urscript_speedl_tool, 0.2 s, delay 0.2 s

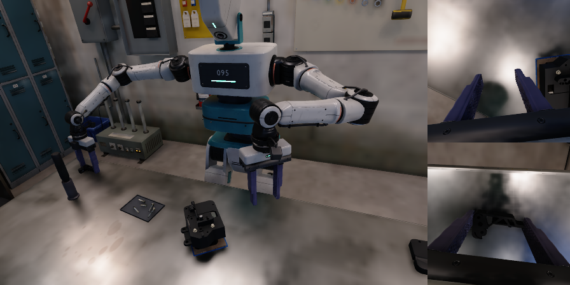R -666 686 1085, -4 100 -2, 87 2 -50, 90. L 100 524 603, 0 100 -1, -96 0 -28, 60. Base. Camera 703, -4 48 87, 100 9 0

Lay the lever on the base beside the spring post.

speedl(in_tool([-0.001, 0.000, -0.023, 0.00, 0.00, 0.00]), a=5) # right
rq_move(92) # right
speedl(in_tool([0.000, 0.000, 0.000, 0.00, 0.00, 0.00]), a=5) # left
rq_move(136) # left
set_base([0.000, 0.000, 0.00])
